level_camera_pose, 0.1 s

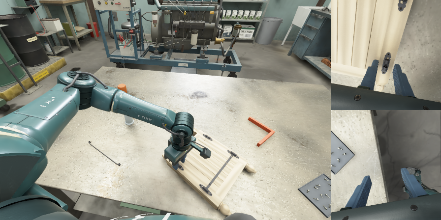R 453 475 58, 14 99 -2, -12 0 -99, 60. L 51 529 302, 0 100 0, -71 0 -71, 30. Base. Head 25 41. Camera 582, 0 66 75, 100 0 0
R613619264514599498488500401060 L513632326500600500429500429030 B500500500 E500500

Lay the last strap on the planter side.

L513631326
